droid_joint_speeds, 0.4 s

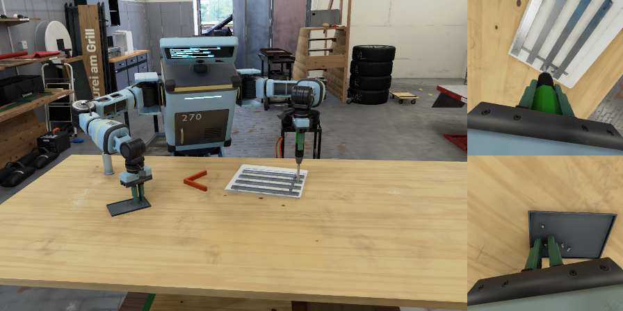R joints 115 56 -102 98 -95 74 13, 516 -329 16, 0 0 -100, 50 -86 0, 13. L joints 123 55 -86 97 93 -96 119, 533 326 175, 0 -1 -100, -97 22 -1, 33. Torso joints 364. Base. Camera 1881 -287 681, -91 23 -35, 25 97 -2

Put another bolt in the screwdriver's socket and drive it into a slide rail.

[0.05, 0.07, 0.03, 0.09, 0.02, 0.07, 0.01, 0.88, 0.00, 0.00, 0.00, 0.00, 0.00, 0.00, 0.00, 1.00, 0.000, 0.000, 0.000, 0.000]
